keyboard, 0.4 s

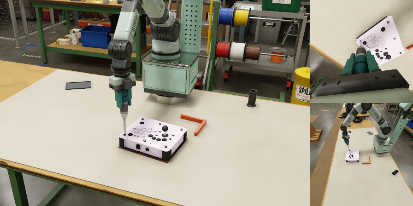R -123 621 1229, 3 100 -3, 79 0 61, 33. Camera 829, 0 45 89, 100 0 0

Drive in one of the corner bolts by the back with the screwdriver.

> f6 x33
